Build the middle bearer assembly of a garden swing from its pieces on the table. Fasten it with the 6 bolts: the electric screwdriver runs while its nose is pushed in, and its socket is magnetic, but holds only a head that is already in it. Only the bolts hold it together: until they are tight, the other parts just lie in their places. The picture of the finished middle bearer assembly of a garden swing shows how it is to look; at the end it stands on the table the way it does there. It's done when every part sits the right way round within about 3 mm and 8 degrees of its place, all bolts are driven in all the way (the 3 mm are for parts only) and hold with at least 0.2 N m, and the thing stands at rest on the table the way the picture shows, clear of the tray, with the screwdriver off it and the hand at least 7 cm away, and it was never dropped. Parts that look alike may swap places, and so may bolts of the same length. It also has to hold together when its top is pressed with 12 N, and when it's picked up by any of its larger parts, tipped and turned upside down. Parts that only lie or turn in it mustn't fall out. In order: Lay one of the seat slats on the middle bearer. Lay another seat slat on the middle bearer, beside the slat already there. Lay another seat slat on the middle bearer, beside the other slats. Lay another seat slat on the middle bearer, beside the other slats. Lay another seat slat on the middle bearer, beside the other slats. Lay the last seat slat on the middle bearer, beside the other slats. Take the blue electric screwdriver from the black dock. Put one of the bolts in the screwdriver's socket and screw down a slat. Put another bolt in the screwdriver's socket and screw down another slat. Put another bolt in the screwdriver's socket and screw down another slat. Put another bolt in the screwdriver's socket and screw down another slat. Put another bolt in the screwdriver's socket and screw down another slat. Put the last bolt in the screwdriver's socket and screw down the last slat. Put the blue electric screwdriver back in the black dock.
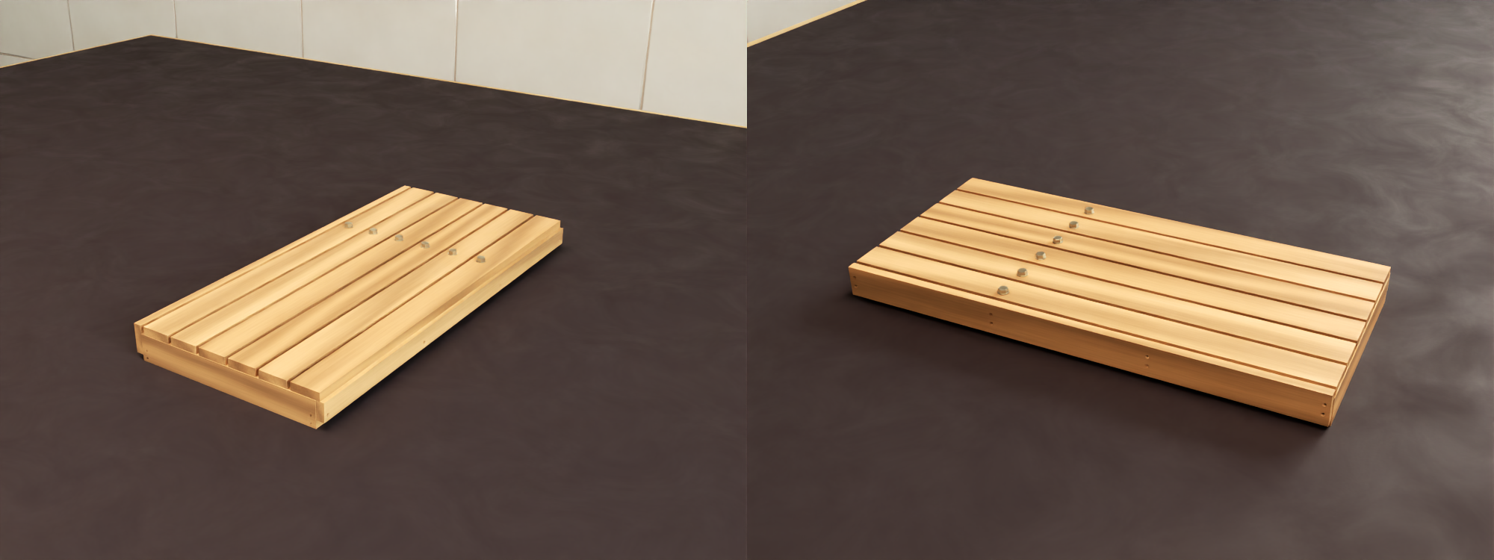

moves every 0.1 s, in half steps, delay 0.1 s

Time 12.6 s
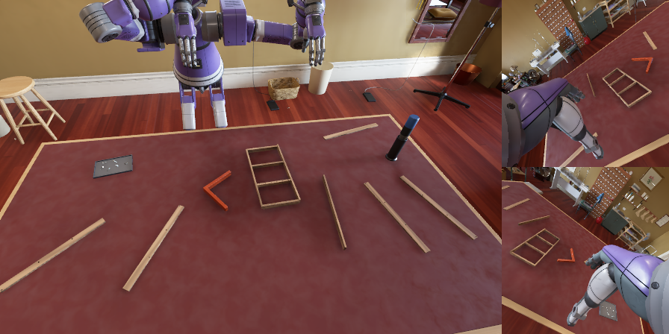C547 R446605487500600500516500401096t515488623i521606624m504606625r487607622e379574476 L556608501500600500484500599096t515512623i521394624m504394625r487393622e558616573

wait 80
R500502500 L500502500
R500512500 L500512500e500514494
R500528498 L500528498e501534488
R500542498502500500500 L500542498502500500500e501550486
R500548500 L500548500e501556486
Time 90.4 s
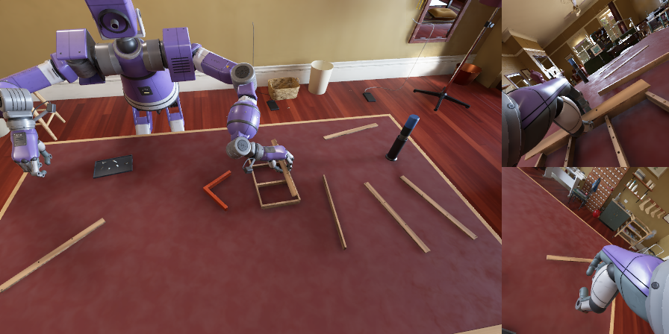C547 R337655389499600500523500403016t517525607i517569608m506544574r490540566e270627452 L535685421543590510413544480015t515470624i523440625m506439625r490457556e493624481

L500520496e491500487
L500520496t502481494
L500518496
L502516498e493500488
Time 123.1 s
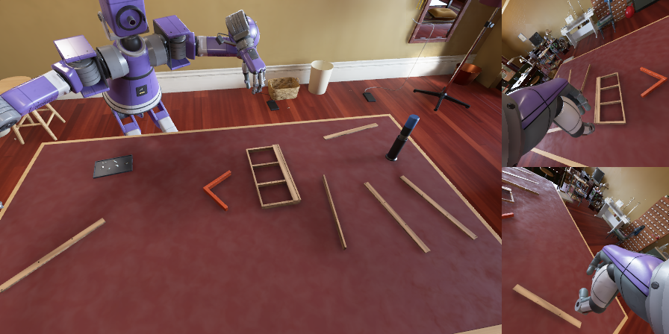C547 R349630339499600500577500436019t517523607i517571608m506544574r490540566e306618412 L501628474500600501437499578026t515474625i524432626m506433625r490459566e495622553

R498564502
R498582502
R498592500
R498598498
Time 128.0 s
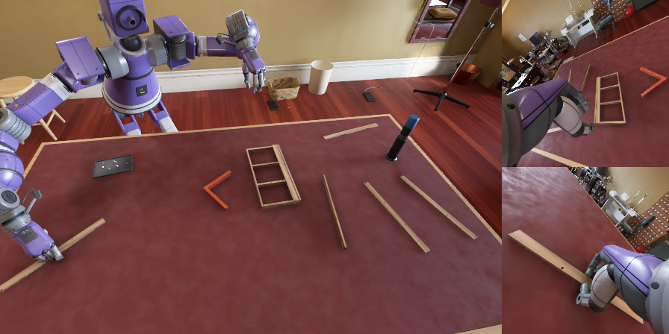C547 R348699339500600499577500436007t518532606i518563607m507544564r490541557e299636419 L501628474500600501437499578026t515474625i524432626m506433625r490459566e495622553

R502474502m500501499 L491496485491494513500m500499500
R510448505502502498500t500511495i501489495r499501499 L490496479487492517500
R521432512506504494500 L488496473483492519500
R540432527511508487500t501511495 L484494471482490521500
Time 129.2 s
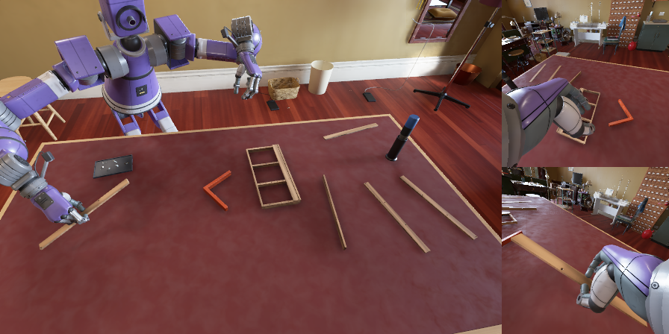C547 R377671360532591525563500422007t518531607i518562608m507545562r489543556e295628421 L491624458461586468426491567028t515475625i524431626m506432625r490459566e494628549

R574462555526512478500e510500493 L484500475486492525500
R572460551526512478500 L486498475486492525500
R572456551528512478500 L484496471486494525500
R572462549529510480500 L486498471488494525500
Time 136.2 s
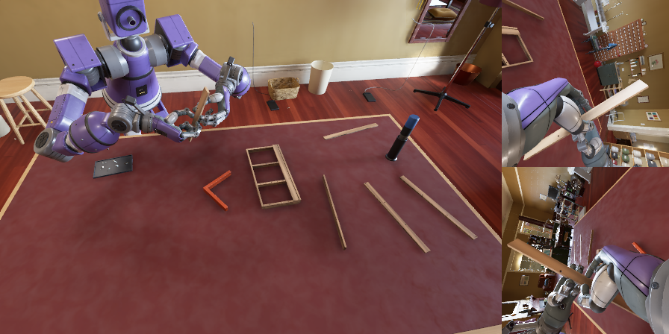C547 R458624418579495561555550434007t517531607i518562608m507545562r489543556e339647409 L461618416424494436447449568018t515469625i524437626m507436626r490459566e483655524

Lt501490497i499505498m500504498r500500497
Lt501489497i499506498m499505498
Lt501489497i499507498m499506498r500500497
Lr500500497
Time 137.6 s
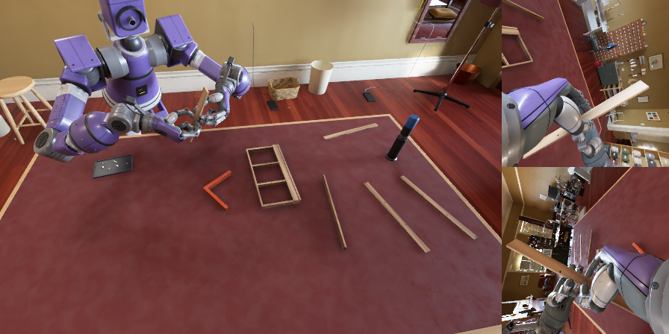C547 R458624418579495561555550433008t517531607i518563608m507545562r489543556e339647409 L461618416424494436447449568015t514468624i524438626m506437625r490458557e483655524

Rt499495501i499505500m500500501r500500501
Rt499496500m500499505r500499505
Rm500498507r501497506 Lm500508497
Rt500499499m500498508r501498507
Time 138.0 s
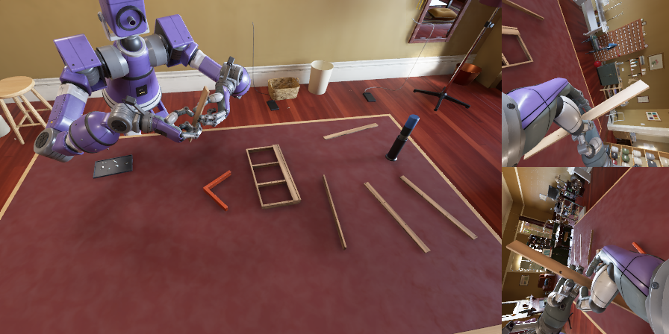C547 R458624418579495561555550434015t517526607i517568608m507545564r489542558e339647409 L461618416424494436447449568015t514468624i524438625m506438625r490457556e483655524

Rm500500506r500499505
Rm500500504
Rr500500502
Rm500500501
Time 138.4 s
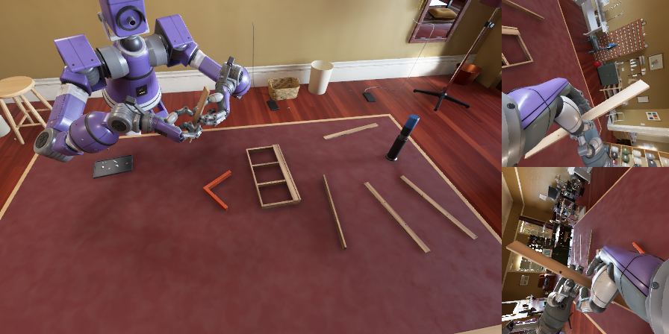C547 R458624418579495561555550434016t517525606i517568608m507543573r490540565e339647409 L461618416424494436447449568015t514468624i524438625m506437625r490457556e483655524

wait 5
R500500498
R489496493
R477490484
R460488469
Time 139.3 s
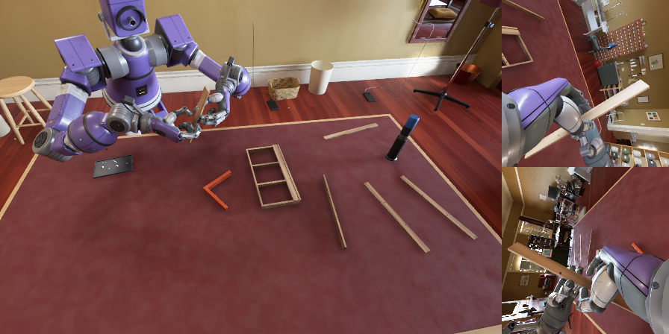C547 R457623417579495561555550434016t517525606i517568608m507543574r490540566e338647409 L461618416424494436447449568015t514468624i524438625m506437625r490457556e483655524

R445486458
R439486456494500504500
R443488464485500511500 L500500500
R450492472477498516500 L507500510499500490500
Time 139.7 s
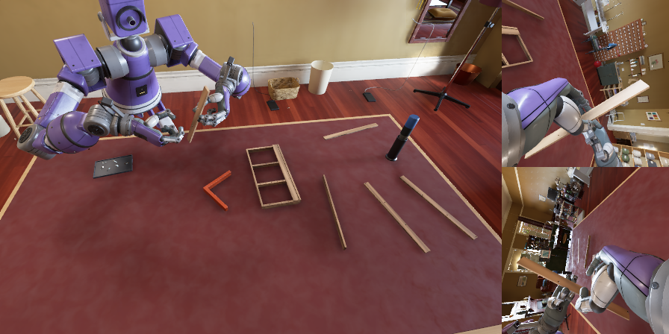C547 R445621408579498561554549432016t517525606i517568608m507543574r490540566e328643409 L461618416424494436447449568015t514468624i524438625m506437625r490457556e483655524

R456498479471498518500 L516502521499500480500
R463500483469498518500e474464498 L520502531498502470500
R463500483469498520500 L521502535497502466500
R463500483469496520500 L521500535495502464500
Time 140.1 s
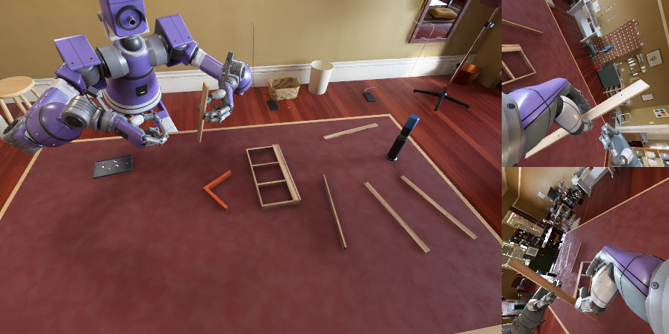C547 R435621404577522560549541423016t517525606i517568608m507543574r490540566e321636409 L464618421423507436439460569015t514468624i524438625m506437625r490457556e485653528

R465502485471496520500 L520500533497504464500
R465502485472496522500 L522500532497506464500
R465502485470494522500 L524502532497508462500
R465500485471494520500 L522502532497508464500
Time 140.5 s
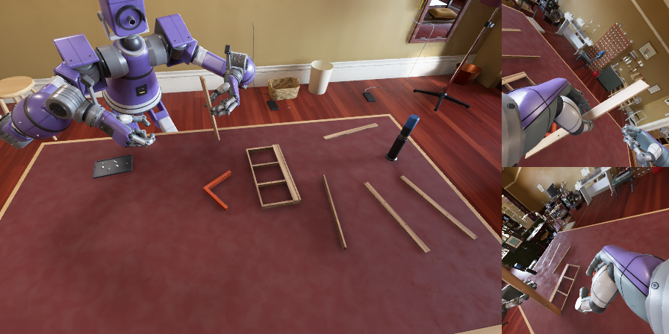C547 R427622400569547554545530416016t517525606i517568608m507543574r490540566e317630409 L469619428426526438433480572015t514468624i524438625m506437625r490457556e488649535

R465500487472494522500 L523500534497510464500
R467502486472492522500 L522500532499510466500
R467502484472492522500 L524502532499512466500
R465502487474492522500 L522502530499514466500
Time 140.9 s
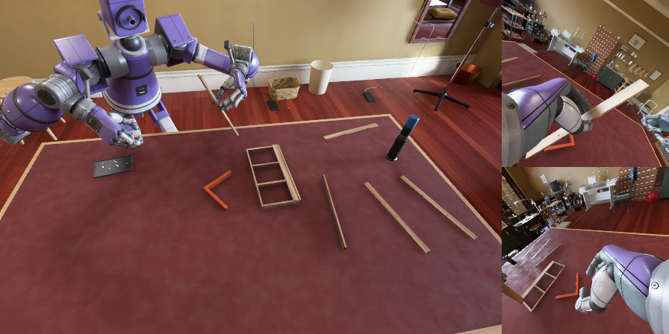C547 R419624396557569545546518413016t517525606i517568608m507543574r490540566e315626408 L475620436431545443436499577015t514468624i524438625m506437625r490457556e490645542

R465504489474490522500 L522504530499514466500
R465504487474490524500 L522502532499514466500t504480493
R465504485474490524500 L520502533502516468500
R465502487474490524500 L520500533502518468500
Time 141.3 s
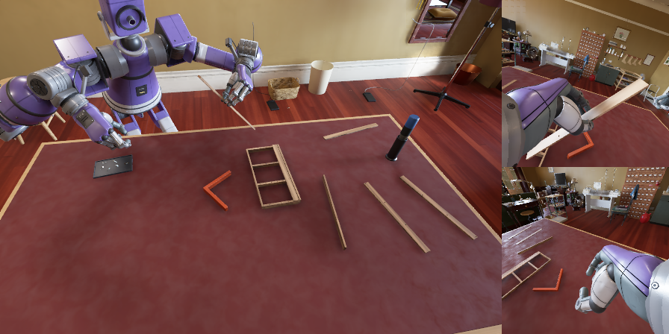C547 R410625393541585532550509414016t517525606i517568608m507543574r490540566e314622409 L480622443440562450447515583015t515468624i524438625m506437625r490457556e491642548

R467504486476490524500 L520500531502518468500
R467504486476490526500 L520502531504518468500t502481494
R467506486476488526500 L520502531504518470500
R467506486478488526500 L518500531504520472500
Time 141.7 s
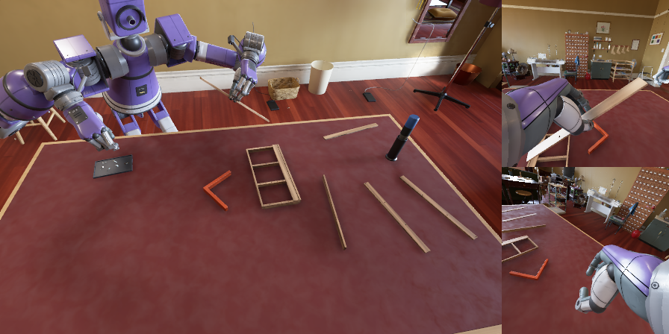C547 R402626389522596517556502417016t517525606i517568608m507543574r490540566e314620409 L485623451451577459464525590015t515468624i524438625m506437625r490457556e492639551

R467506486478490526500 L520500531506522471500
R471506488482490521500 L522500530508522471500
R477504492485492517500 L524502530508522471500
R486502495491496511500 L522500532508524471500
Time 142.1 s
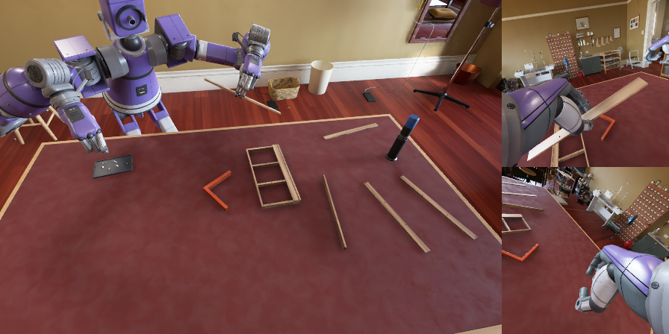C547 R394628386504600503562500422016t517525606i517568608m507543574r490540566e313618409 L490623458463588469485527595015t515468624i524438625m506437625r490457556e492636552

L522500532508526473500
L522502530510524475500
R500500500 L520504531512524475500
L516506531512526475500
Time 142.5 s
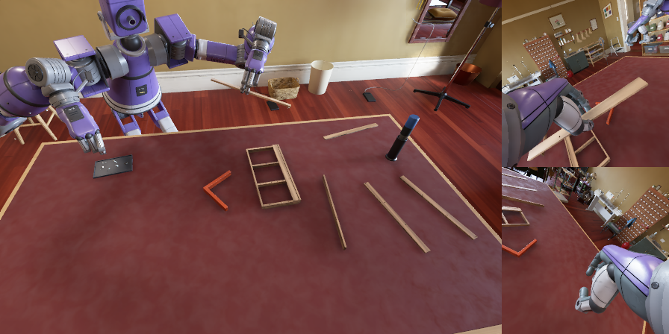C547 R393628385500600500563500422016t517525606i517568608m507543574r490540566e312618409 L496624466477596481508521597015t515468624i524438625m506437625r490457556e493632551

L516506531512526477500
L518504531514526477500
L518504531514526479500
L518504531514526479500
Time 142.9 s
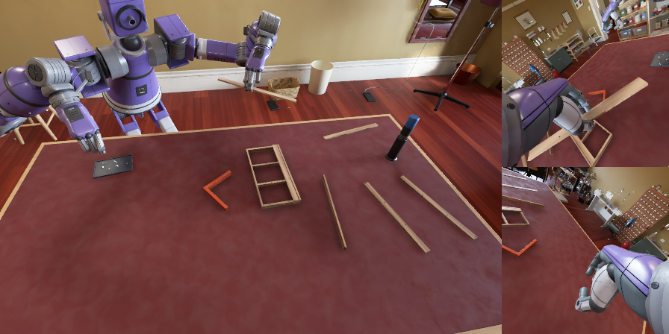C547 R393628385500600500563500422016t517525606i517568608m507543574r490540566e312618409 L500625473492600494530508595015t515468624i524438625m506437625r490457556e494629549

L520504531516526479500e504474496
L522504528519526481500e504464504
Re498494500 L522504528519526483500e502460506
L522504530519526483500e502462506
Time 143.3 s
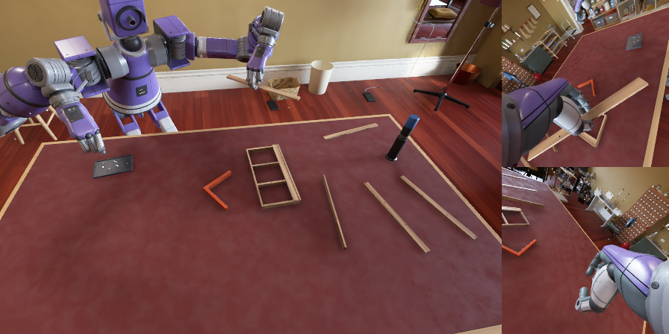C547 R393628385500600500563500422016t517525606i517568608m507543574r490540566e312618409 L506627480508599507549490587015t515468624i524438625m506437625r490457556e495623548

Re498496500 L522504532521524482500e500464506
L522506532523526482500e500466502
L520504531521526484500e498466502
Re500500500 L518506527519520489500e498474502
